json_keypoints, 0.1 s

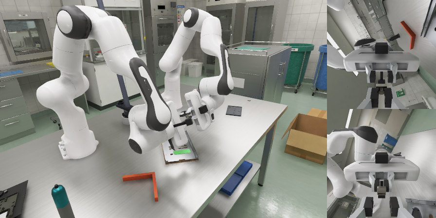R 467 -30 177, 1 100 1, 43 0 -90, 25. L 466 14 176, 0 -100 0, 44 0 -90, 9. Camera 964 -655 585, -64 65 -41, 73 69 -5
{"right": {"points": [466.2, -150.2, 176.1, 457.5, -30.2, 196.8, 476.8, -30.1, 156.7]}, "left": {"points": [466.4, 134.4, 175.9, 472.7, 14.3, 163.6, 460.2, 14.4, 189.4]}}

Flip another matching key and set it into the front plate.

{"right": {"points": [466.0, -149.9, 176.2, 457.3, -29.9, 196.8, 476.6, -29.9, 156.7]}, "left": {"points": [466.4, 134.3, 175.9, 470.5, 14.3, 167.4, 462.4, 14.4, 185.6]}}
